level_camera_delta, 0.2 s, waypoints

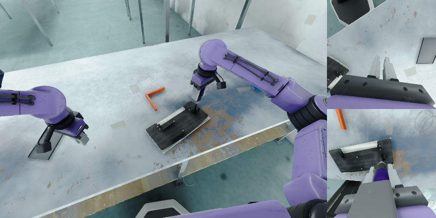R 157 471 454, -3 100 2, 79 1 61, 37. L -295 479 236, 0 100 0, -96 0 29, 14. Base. Camera 630, 0 79 62, 100 0 0

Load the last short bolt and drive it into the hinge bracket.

R500503500501500500464 L500499500500500500500 B500500500
